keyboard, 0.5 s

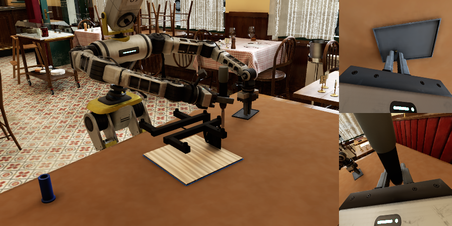R 196 405 1145, 93 26 26, 27 0 -96, 29. L 389 665 1656, 0 100 1, 84 0 54, 12. Base. Camera 690, -2 37 93, 100 4 0

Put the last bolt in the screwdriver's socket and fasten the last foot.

R> x29 L> d2 s3
